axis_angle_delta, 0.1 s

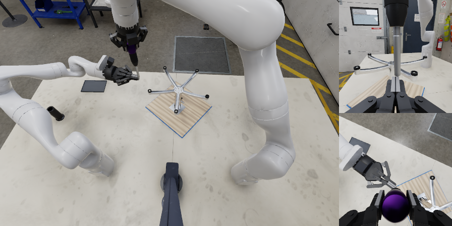R 444 186 1168, 33 16 -93, 43 -90 0, 36. L 448 208 984, -17 -99 -1, -99 17 0, 0. Camera -93 4 1570, 51 3 -86, 6 -100 0

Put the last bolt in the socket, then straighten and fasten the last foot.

right position: 0.1 0.2 -0.3; rotation: 0.92 -0.38 -0.07 0.9; gripper: 2.7
left position: -0.1 -0.1 -0.2; rotation: -0.83 0.55 -0.11 0.5; gripper: 0.3
